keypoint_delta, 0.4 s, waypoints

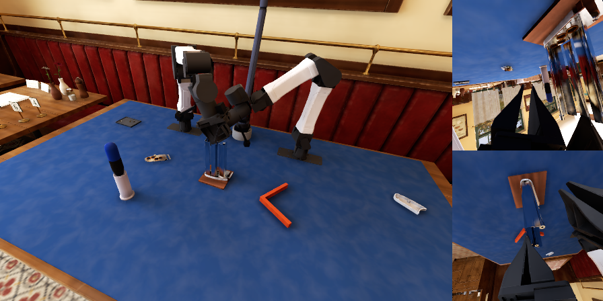R -32 380 585, 44 89 -13, 31 -1 95, 0. L -34 454 680, -81 52 -28, 11 -34 -94, 15. Camera 560, 2 58 81, 100 -4 0

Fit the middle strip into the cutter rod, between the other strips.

R500504501 L500500500500500500500500500
